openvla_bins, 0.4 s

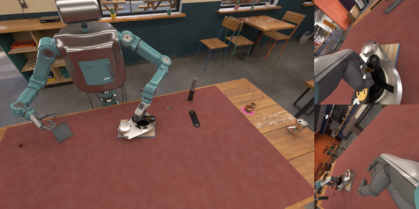R -601 93 880, 93 -16 32, 25 93 -25, 17, tips 17 24 106, 17 70 108, 7 43 74. L -112 100 1000, 1 71 70, 58 -58 58, 7, tips 18 -31 107, 18 -62 108, 7 -45 63. Base. Camera 850, 1 -70 -71

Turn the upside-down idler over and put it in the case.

128 128 128 128 128 128 47 128 128 128 128 128 128 128 128 128 128 128 128 128 123 123 0 128 128 128 128 128 128 128 128 128 128 128 128
